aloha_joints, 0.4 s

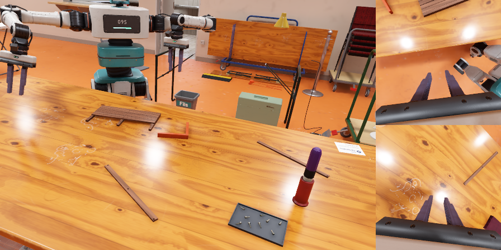R joints 112 77 -118 97 -101 79 34, 468 -517 121, 17 -22 -96, -22 -96 18, 36. L joints 99 61 -88 122 -81 96 22, 374 250 179, 0 0 -100, -64 -77 0, 44. Torso joints 311. Base. Camera 1795 -221 570, -83 34 -44, 34 94 7
[1.723, 1.068, -1.530, 2.135, -1.417, 1.680, 0.378, 0.34, 1.963, 1.336, -2.054, 1.695, -1.769, 1.380, 0.585, 0.28, 0.311, 0.000, 0.000, 0.000]

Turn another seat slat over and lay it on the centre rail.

[1.722, 1.068, -1.531, 2.135, -1.419, 1.678, 0.378, 0.34, 1.864, 1.315, -2.041, 1.464, -1.827, 1.222, 0.701, 0.28, 0.311, 0.000, 0.000, 0.000]
